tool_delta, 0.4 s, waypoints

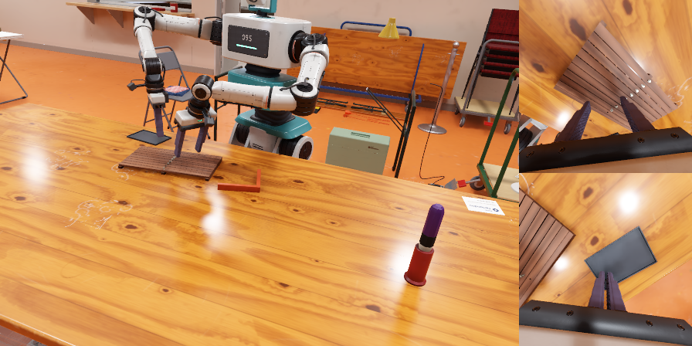R -357 540 1403, 6 100 1, -39 1 92, 6. L -212 520 1202, -24 93 28, -76 0 -65, 71. Base. Camera 570, 3 44 90, 100 -7 0

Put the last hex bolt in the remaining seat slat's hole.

R495485477512497481494 L500500500500500500500 B500500500
